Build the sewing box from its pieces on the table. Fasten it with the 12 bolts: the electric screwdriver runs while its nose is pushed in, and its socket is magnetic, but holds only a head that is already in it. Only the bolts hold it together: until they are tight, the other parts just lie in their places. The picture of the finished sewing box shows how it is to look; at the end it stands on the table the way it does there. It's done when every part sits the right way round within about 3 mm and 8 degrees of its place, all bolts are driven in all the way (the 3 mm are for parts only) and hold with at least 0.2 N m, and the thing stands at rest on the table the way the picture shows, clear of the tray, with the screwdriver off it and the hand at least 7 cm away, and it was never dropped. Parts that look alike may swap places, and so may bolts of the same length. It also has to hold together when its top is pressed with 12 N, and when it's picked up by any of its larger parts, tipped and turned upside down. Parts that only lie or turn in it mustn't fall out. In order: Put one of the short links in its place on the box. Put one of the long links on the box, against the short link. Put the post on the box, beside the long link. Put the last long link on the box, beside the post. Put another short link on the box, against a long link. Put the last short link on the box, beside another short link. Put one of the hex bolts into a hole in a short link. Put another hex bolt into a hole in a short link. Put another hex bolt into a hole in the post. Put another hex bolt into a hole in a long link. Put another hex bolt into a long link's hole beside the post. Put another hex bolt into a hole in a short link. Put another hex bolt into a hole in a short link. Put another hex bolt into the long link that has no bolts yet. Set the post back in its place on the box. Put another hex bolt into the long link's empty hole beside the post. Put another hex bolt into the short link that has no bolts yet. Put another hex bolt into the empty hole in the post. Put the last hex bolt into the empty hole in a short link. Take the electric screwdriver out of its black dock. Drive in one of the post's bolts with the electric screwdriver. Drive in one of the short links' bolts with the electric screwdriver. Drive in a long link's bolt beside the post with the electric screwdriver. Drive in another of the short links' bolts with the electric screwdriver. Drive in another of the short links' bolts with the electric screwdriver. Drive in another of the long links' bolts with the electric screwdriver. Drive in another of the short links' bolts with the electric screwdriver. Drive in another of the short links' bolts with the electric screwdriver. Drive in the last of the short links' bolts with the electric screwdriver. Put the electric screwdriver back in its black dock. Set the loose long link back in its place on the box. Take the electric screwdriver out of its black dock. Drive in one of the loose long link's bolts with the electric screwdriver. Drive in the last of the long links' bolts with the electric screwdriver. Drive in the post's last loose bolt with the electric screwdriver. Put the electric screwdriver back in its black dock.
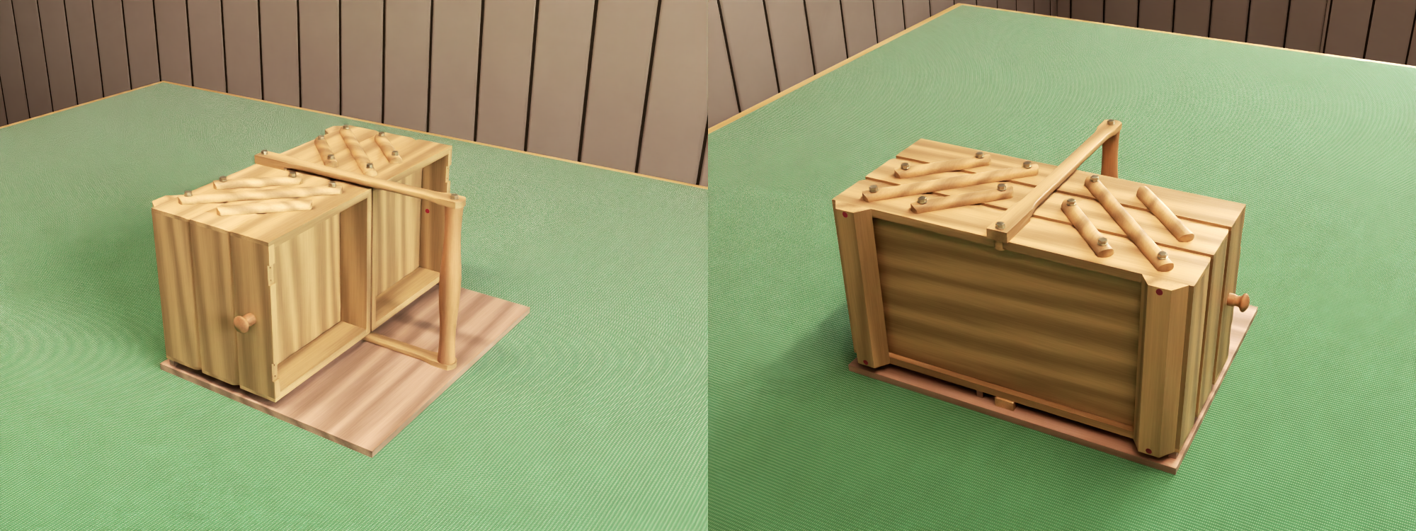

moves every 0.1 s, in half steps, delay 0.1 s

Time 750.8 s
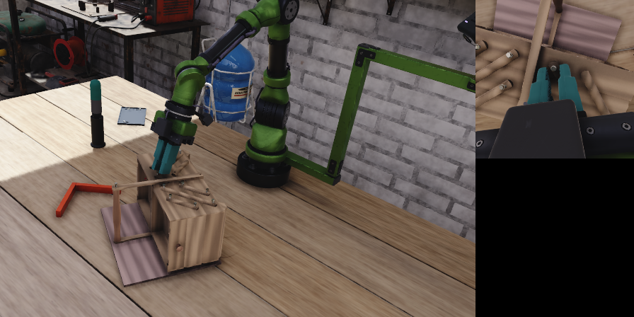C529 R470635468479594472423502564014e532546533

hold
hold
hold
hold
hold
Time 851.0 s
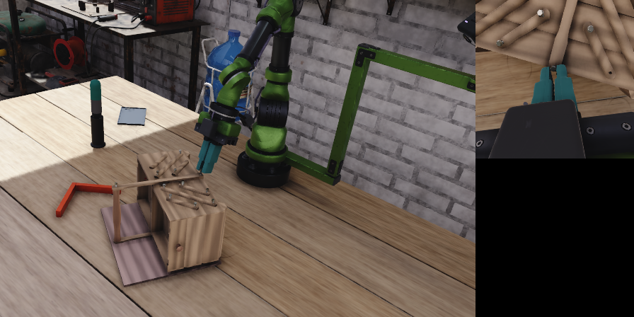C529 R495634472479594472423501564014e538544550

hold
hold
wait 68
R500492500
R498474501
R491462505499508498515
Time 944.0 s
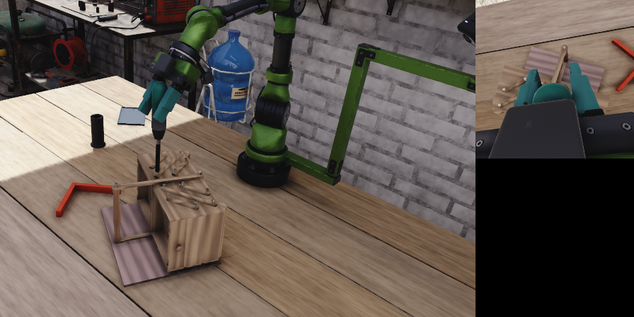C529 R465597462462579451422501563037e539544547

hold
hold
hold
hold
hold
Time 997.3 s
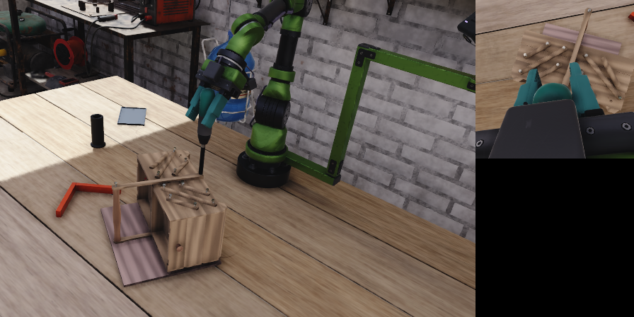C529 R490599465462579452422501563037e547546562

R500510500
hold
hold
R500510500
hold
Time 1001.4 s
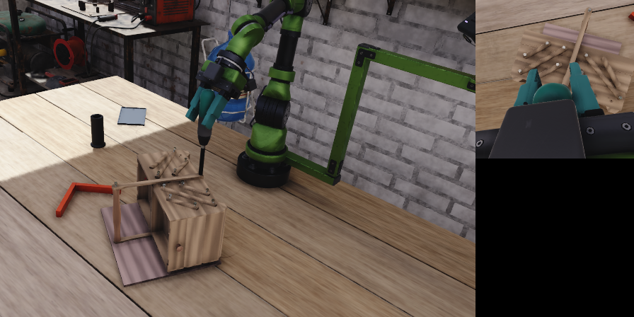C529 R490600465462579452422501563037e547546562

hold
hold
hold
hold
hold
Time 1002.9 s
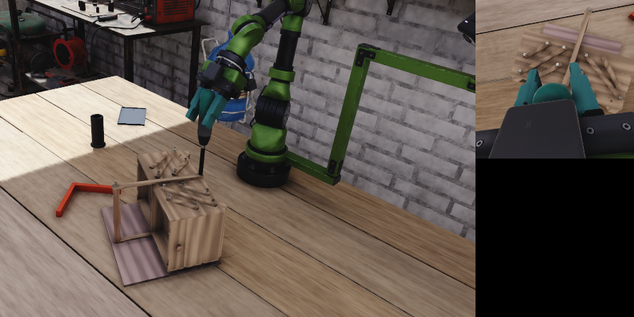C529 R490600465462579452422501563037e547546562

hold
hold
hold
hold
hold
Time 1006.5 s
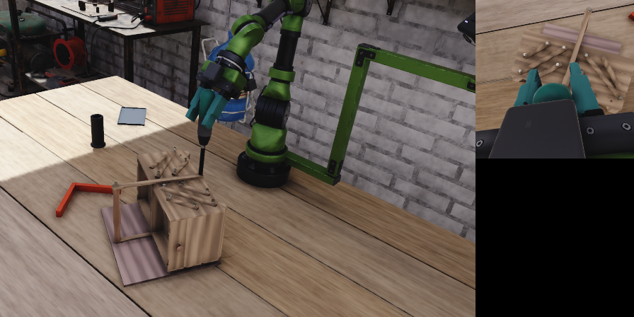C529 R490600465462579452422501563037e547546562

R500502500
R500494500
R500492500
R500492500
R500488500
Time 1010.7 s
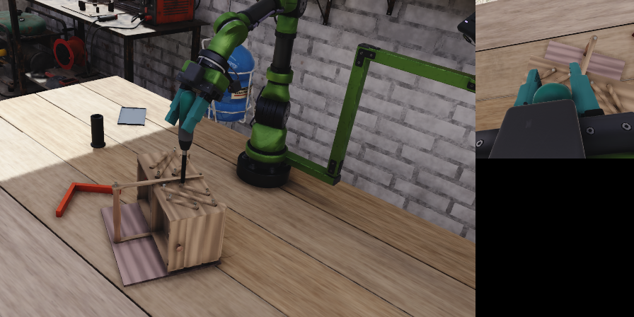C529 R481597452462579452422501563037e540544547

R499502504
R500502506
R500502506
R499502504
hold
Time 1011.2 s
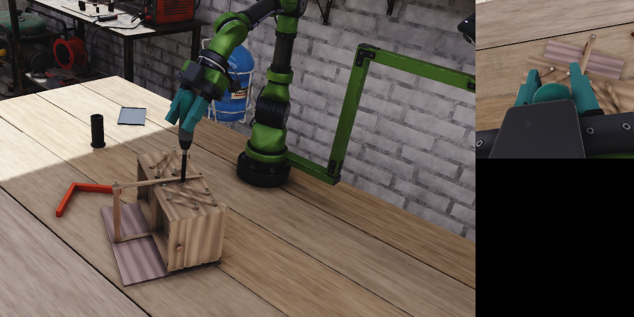C529 R481597453462579452422501563037e541544548

hold
hold
R499502498
hold
hold
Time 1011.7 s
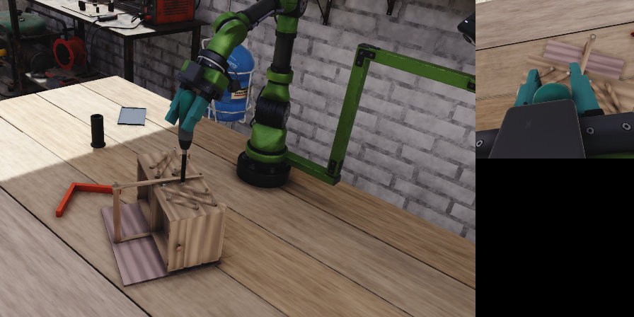C529 R480597453462579452422501563037e541544548

hold
hold
hold
hold
hold
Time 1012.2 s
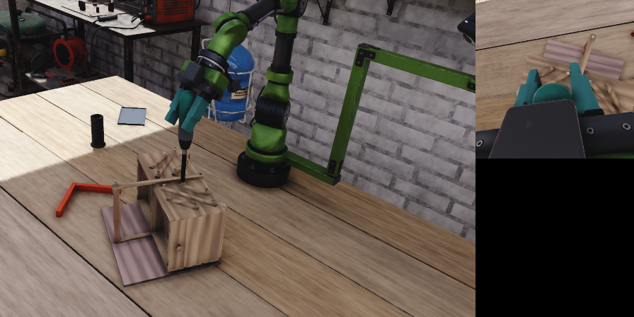C529 R480597453462579452422501563037e541544548

hold
hold
hold
hold
hold
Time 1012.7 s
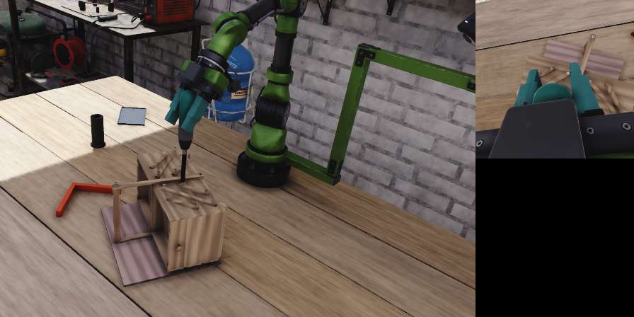C529 R480597453462579452422501563037e541544548

hold
R501504497
R501506497
hold
R500506500
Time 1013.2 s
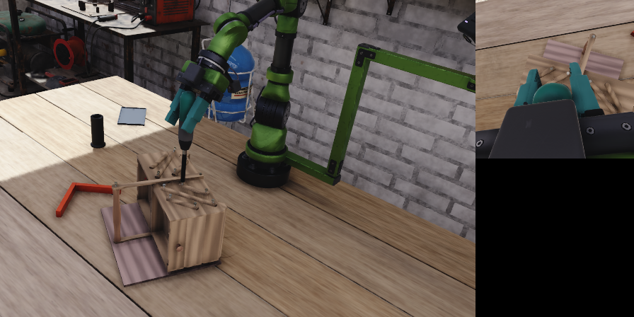C529 R480598453462579452422500563037e541544548

hold
R499506498
hold
hold
hold
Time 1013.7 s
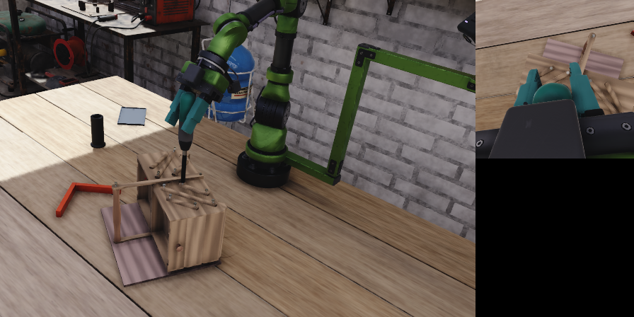C529 R480598453462579452422501563037e541544548

hold
hold
hold
hold
hold
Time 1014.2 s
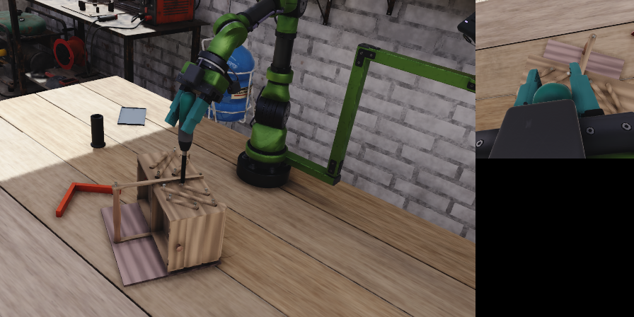C529 R480598453462579452422501563037e541544548

hold
hold
hold
hold
hold
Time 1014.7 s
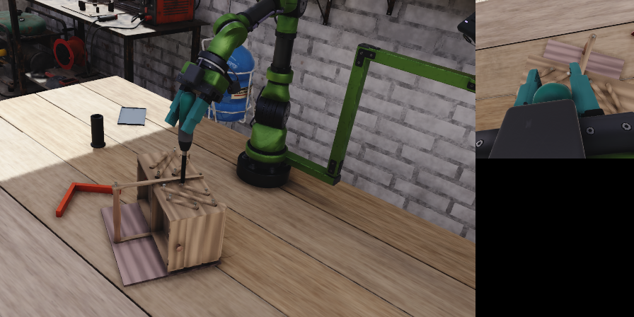C529 R480598453462579452422501563037e541544548

hold
hold
hold
hold
hold
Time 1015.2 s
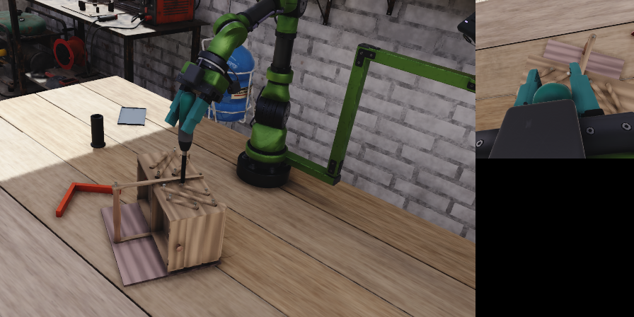C529 R480598453462579452422501563037e541544548

R500504500
R500506500
R500508500
R500510500
hold
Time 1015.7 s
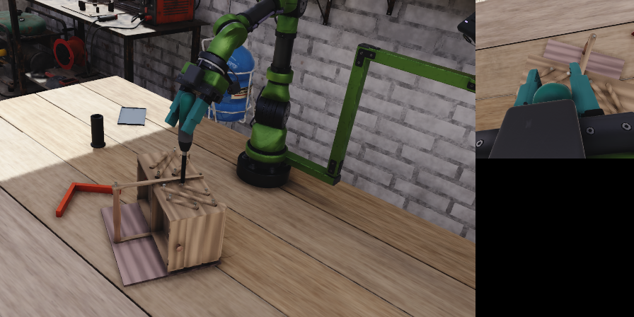C529 R480598453462579452422501563037e541544548

R499510498
hold
R500510500
hold
R500510500
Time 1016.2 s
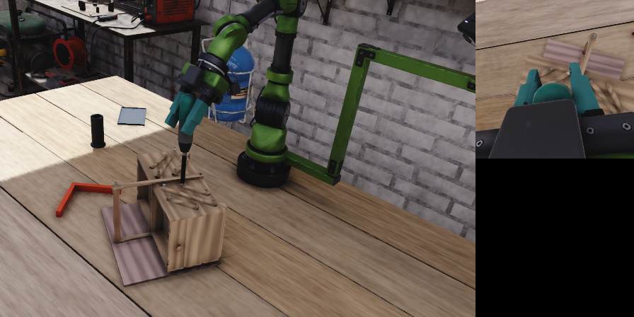C529 R480599453462579452422501563037e541544548

hold
hold
hold
R500510500
hold
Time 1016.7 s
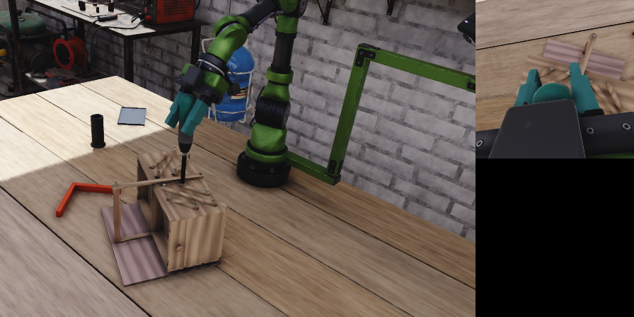C529 R480599453462579452422501563037e541544548

hold
hold
R500510500
hold
R500510500
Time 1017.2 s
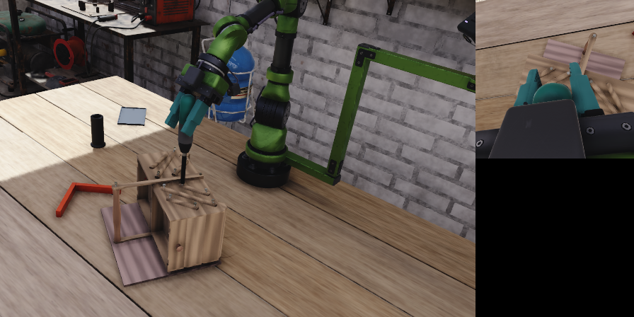C529 R480599453462579452422501563037e541544548

hold
hold
hold
hold
hold
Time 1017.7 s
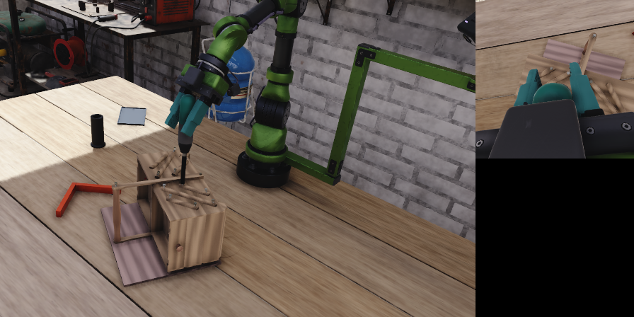C529 R480599453462579452422501563037e541544548

hold
hold
R500510500
hold
hold
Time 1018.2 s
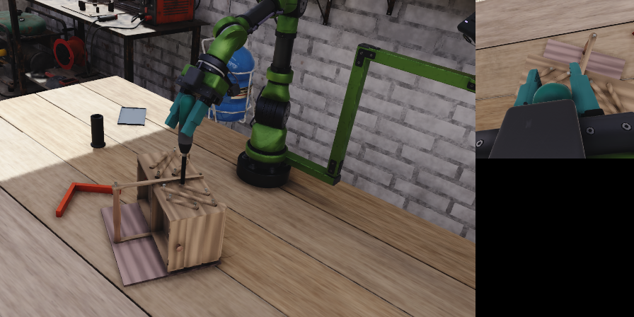C529 R480600453462579451422501563037e541544548

hold
R498510501
hold
hold
R500510500
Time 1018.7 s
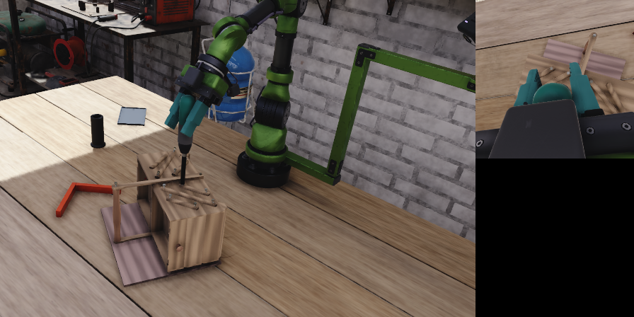C529 R480600453462579451422501563037e541544548

hold
hold
hold
hold
R500510500
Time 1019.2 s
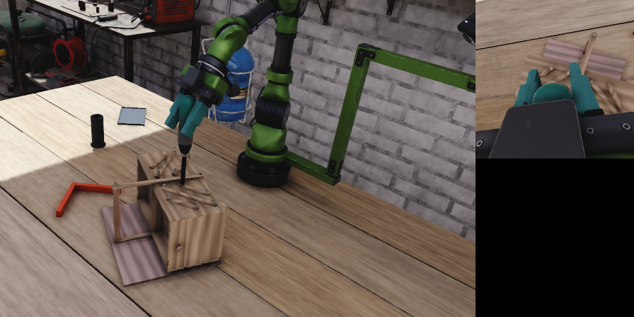C529 R480600453462579451422501563037e541544548

hold
hold
hold
hold
hold
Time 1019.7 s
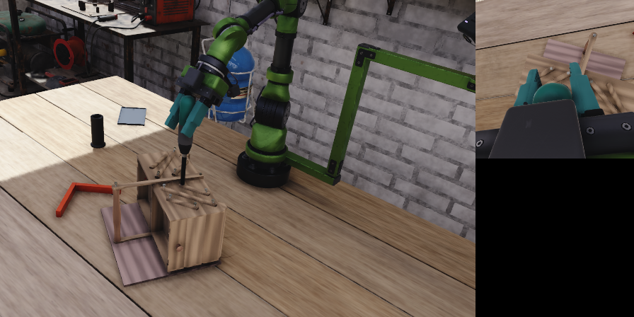C529 R480600453462579451422501563037e541544548

hold
hold
hold
R500510500
hold
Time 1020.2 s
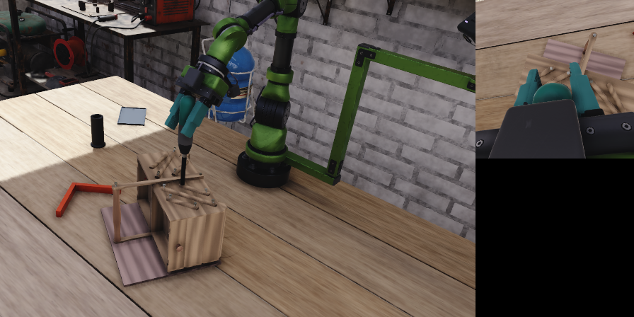C529 R480600453462579451422501563037e541544548

hold
hold
hold
hold
hold
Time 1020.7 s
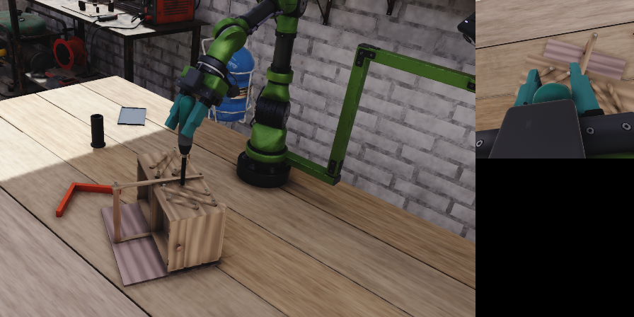C529 R480600453462579451422501562037e541544548

hold
hold
hold
hold
hold
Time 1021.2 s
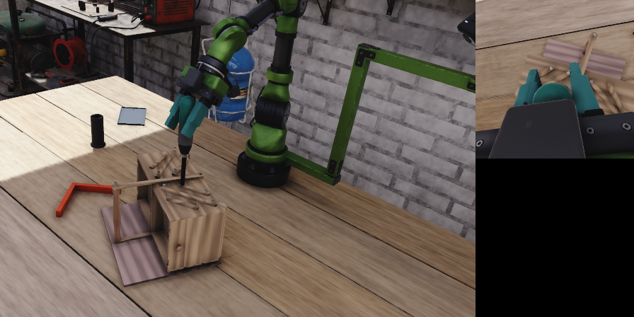C529 R480600453462579451422501563037e541544548

hold
hold
hold
hold
hold
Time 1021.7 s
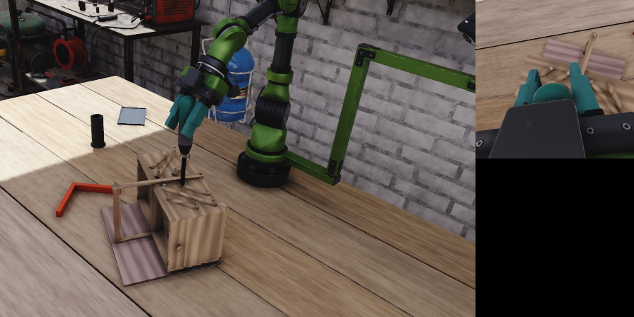C529 R480600453462579451422501563037e541544548

hold
hold
hold
hold
hold
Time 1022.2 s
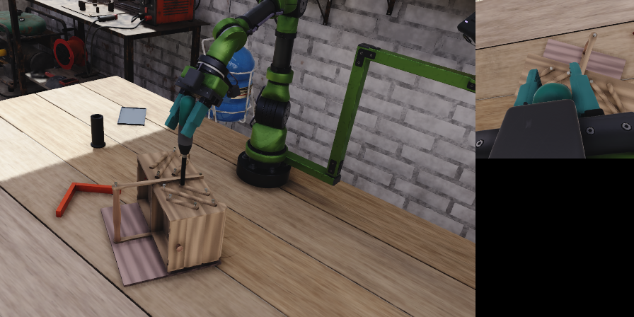C529 R480600453462579451422501563037e541544548

hold
hold
hold
hold
hold
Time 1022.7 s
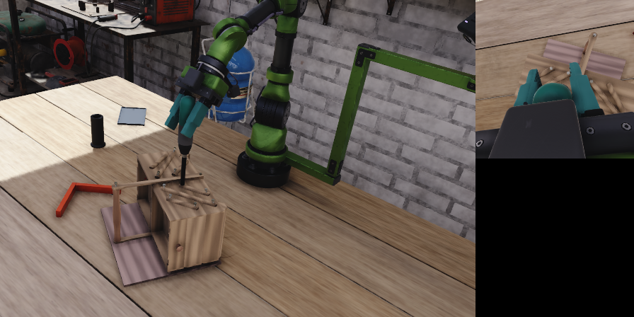C529 R480600453462579451422501563037e541544548

hold
hold
hold
hold
R500506500
R500498500
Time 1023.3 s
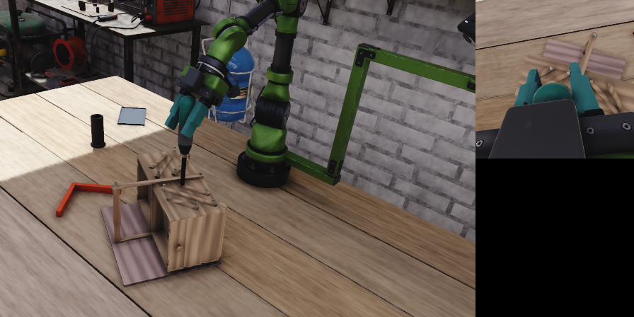C529 R480600453462579451422501563037e541544548

R500490500
R500490500
R498488501
R500482500
R495478497
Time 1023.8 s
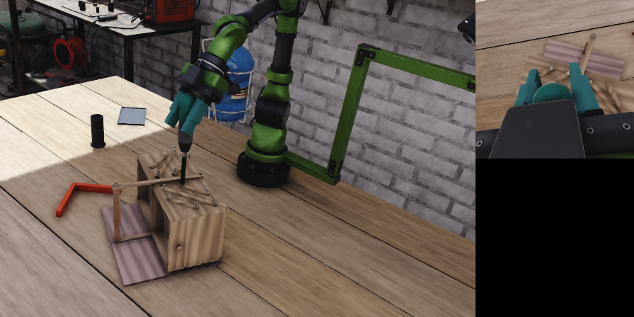C529 R480598453462579452422501563037e541544548

R487478492
R473478487
R459486481
R454498481
R467508487
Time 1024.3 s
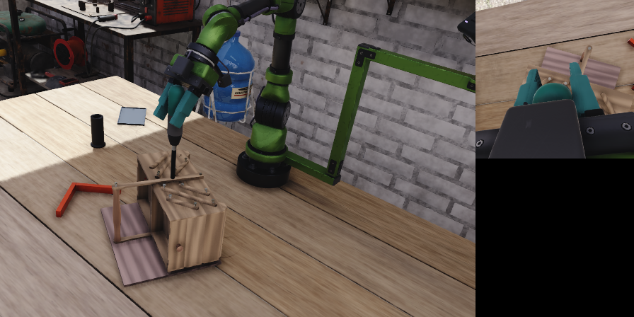C529 R474594450462579452422501563037e538544544

R484508495
R496504499
hold
hold
hold
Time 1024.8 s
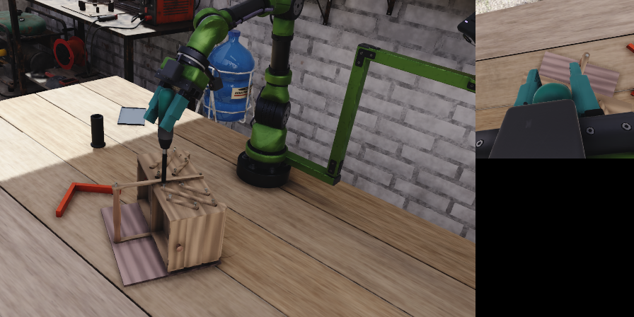C529 R470596449462579452422501563037e537544540

hold
hold
hold
hold
hold
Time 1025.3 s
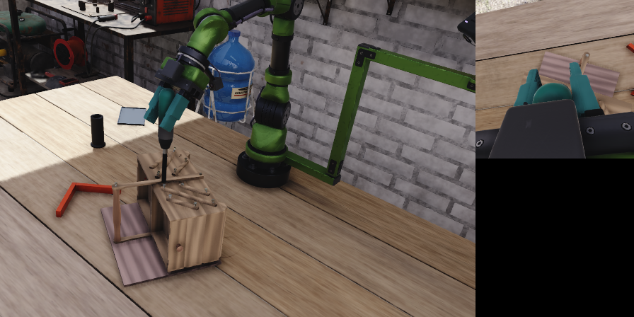C529 R470596449462579452422501563037e537544540

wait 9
R500502500
R502504499
R502504499
R502502499
hold
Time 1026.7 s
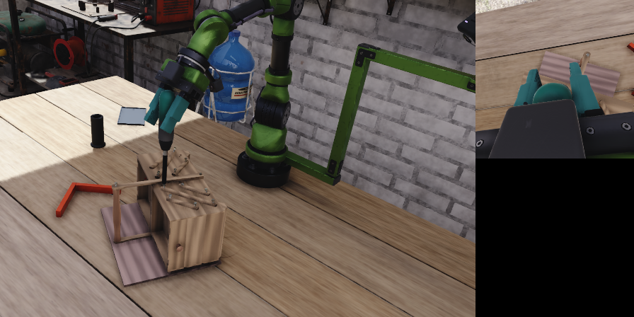C529 R471596449462579452422501563037e537544540

R500502500
R500502500
R500502500
R500502500
R500502500
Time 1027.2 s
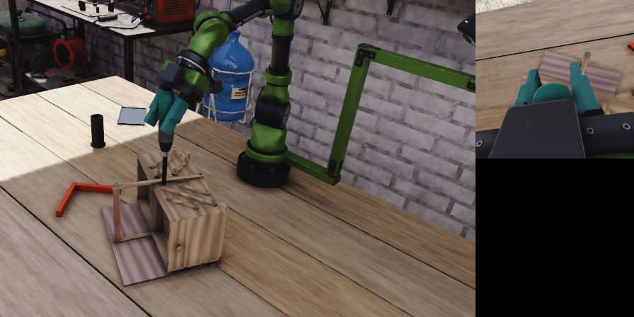C529 R471597449462579452422501563037e537544540

hold
hold
hold
hold
hold
